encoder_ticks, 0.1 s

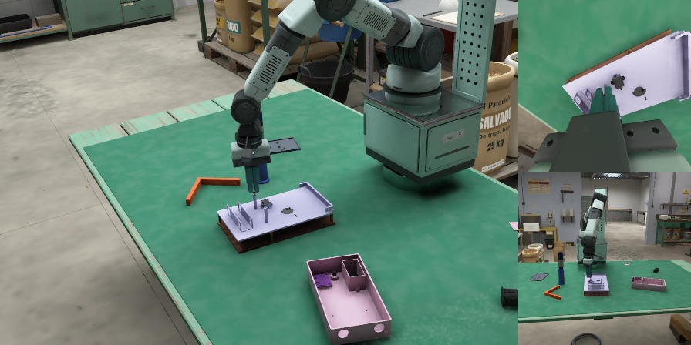R joints -12 52 -22 100 34 34 80, 499 -57 101, 1 1 -100, -94 35 -1, 5. Camera 1069 1182 854, -38 -80 -46, -88 46 -8
1906,2644,1797,3188,2431,2432,2956,5

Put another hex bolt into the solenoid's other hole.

1902,2627,1791,3195,2424,2442,2956,0
